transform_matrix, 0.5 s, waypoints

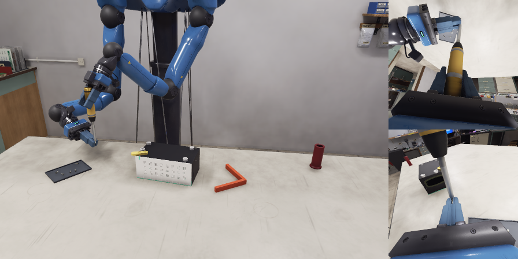R 519 -171 103, 40 84 -37, 90 -44 0, 3. L 540 -171 273, 52 -36 -78, 58 82 1, 34. Base. Camera 1505 341 609, -91 -10 -39, -11 99 1
right matrix: 0.162 0.900 0.404 0.519 0.334 -0.435 0.836 -0.171 0.929 -0.001 -0.371 0.103; gripper: 0.003
left matrix: -0.632 0.578 0.516 0.540 0.452 0.816 -0.360 -0.171 -0.629 0.006 -0.777 0.273; gripper: 0.034
base: 0.000 0.000 0.000

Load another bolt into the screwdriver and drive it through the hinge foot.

right matrix: 0.082 0.897 0.433 0.519 0.166 -0.441 0.882 -0.169 0.983 0.000 -0.186 0.103; gripper: 0.005
left matrix: -0.634 0.578 0.513 0.540 0.450 0.816 -0.363 -0.171 -0.628 0.001 -0.778 0.270; gripper: 0.024
